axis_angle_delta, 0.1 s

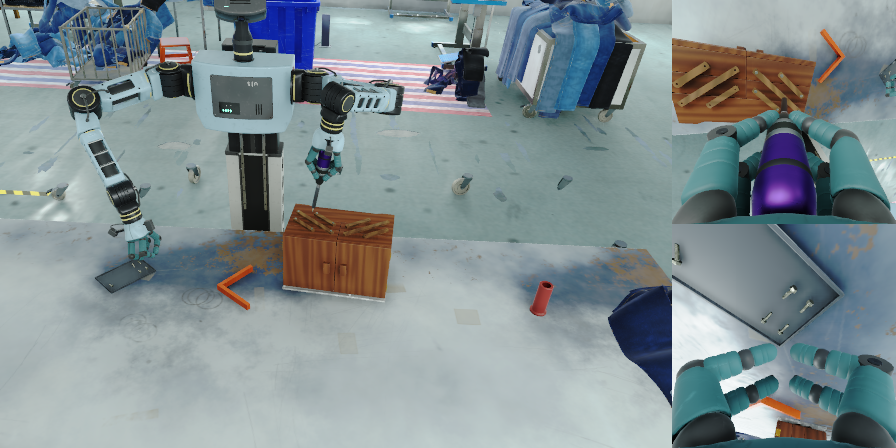R 475 -245 796, 21 31 -93, -98 9 -19, 10, tips 19 -13 109, 19 13 109, -19 13 109, -19 -13 109. L 477 269 1126, -4 -16 -99, 0 -99 16, 9, tips 18 12 129, 19 -13 130, -19 -6 129, -19 6 130. Base. Camera 1777 289 1832, -83 2 -56, -1 100 5

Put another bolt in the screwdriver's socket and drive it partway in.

right position: 0.7 -2.3 -0.5; rotation: 0.02 0.28 -0.96 27.1; gripper: 1.0; thumb: 0.0 0.0 0.0; index: 0.0 0.0 0.0; middle: 0.0 0.1 0.0; ring: 0.0 0.0 0.0
left position: 0.5 5.0 -0.1; rotation: 0.98 -0.20 0.00 5.0; gripper: 0.0; thumb: -0.2 -2.6 -1.6; index: 0.6 4.1 -3.5; middle: 0.8 2.3 -1.5; ring: 0.8 -2.6 -1.8
base: 0.0 0.0 0.0
